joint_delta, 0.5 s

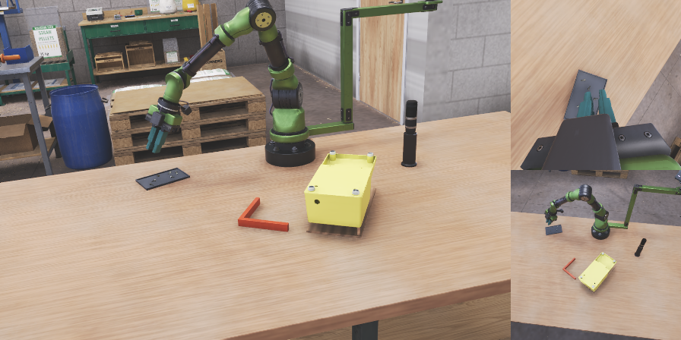R joints 30 27 -63 119 43 32 -97, 43 -443 119, -1 -45 -89, -60 -71 36, 14. Camera 1510 -410 604, -91 17 -38, 21 97 -7

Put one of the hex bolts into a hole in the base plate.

R600458645577993307373500
